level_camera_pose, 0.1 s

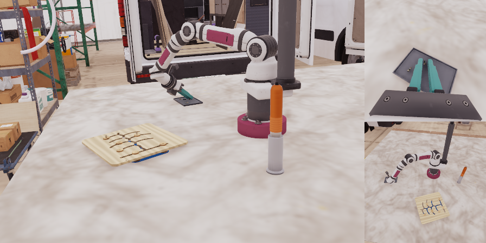R 5 426 1687, 55 61 57, 72 0 -70, 13. Camera 443, -2 31 95, 100 6 0
R501606672555561557572500430013

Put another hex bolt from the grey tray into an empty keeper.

R501607672
